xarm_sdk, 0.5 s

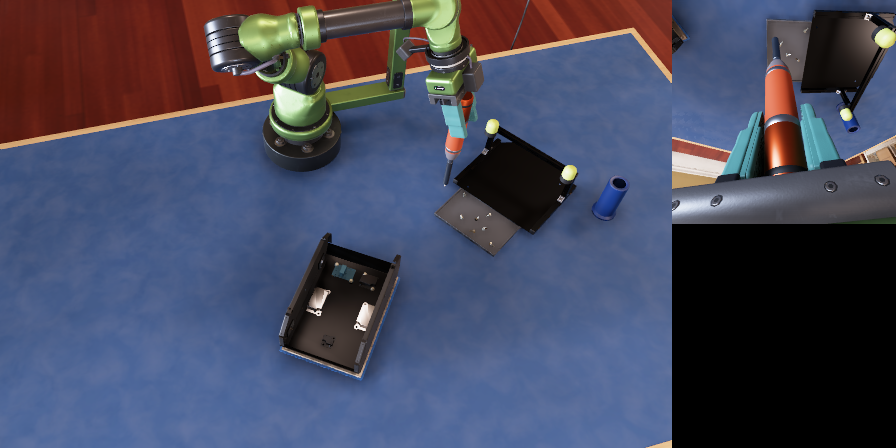R 258 234 263, 24 25 -94, -72 70 0, 34. Camera 962 -178 1086, -55 15 -82, 26 97 0
arm.set_servo_cartesian([258.1, 233.8, 262.6, -179.9, 20.4, -134.2])
arm.set_gripper_position(311)

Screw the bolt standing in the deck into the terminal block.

arm.set_servo_cartesian([339.5, 170.6, 299.8, -179.8, 20.4, -149.7])
arm.set_gripper_position(3)
